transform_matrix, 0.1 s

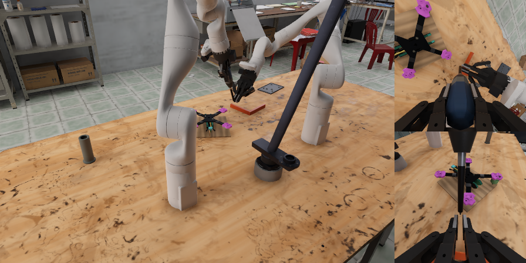R 424 -205 853, -22 73 -64, 95 30 1, 8. L 397 -112 997, 11 -39 -91, 58 -72 38, 34. Camera -542 664 1433, 72 -47 -52, -55 -84 0
right matrix: -0.195 0.955 -0.225 0.424 0.612 0.298 0.732 -0.205 0.766 0.005 -0.643 0.853; gripper: 0.008
left matrix: 0.807 0.579 0.113 0.397 0.572 -0.720 -0.394 -0.112 -0.147 0.382 -0.912 0.997; gripper: 0.034

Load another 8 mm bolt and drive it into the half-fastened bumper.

right matrix: -0.195 0.955 -0.225 0.425 0.610 0.298 0.734 -0.203 0.768 0.006 -0.641 0.857; gripper: 0.009
left matrix: 0.806 0.583 0.103 0.408 0.578 -0.737 -0.349 -0.097 -0.127 0.341 -0.931 1.001; gripper: 0.024
